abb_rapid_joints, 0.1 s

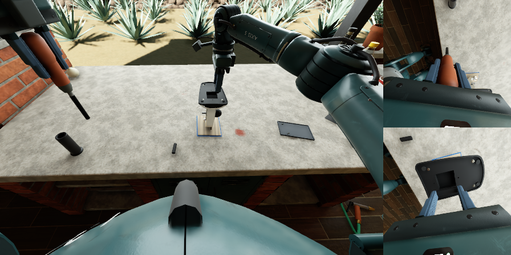R joints 94 11 -83 45 -93 98 -53, 613 -118 238, 0 0 -100, 100 -4 0, 48. L joints 131 54 -104 95 -65 107 112, 426 289 396, 0 0 -100, 94 -35 0, 34. Torso joints 368. Base. Camera 109 -2 535, 68 -2 -73, -3 -100 0
T_ROB_R: MoveAbsJ [93.6,10.9,-82.8,45.2,-92.8,98.1,-53.5], vmax, fine, tool0;
T_ROB_R: g_MoveTo 47.9;
T_ROB_L: MoveAbsJ [130.6,53.9,-103.7,95.5,-64.5,107.0,112.3], vmax, fine, tool0;
T_ROB_L: g_MoveTo 34.0;
Set_torso [367.7];
Set_base [0.0,0.0,0.0];

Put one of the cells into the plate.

T_ROB_R: MoveAbsJ [93.4,11.1,-82.8,45.6,-92.9,97.9,-53.3], vmax, fine, tool0;
T_ROB_R: g_MoveTo 41.5;
T_ROB_L: MoveAbsJ [130.7,53.8,-103.7,95.4,-64.5,107.1,112.3], vmax, fine, tool0;
T_ROB_L: g_MoveTo 0.0;
Set_base [0.1,-0.2,0.0];
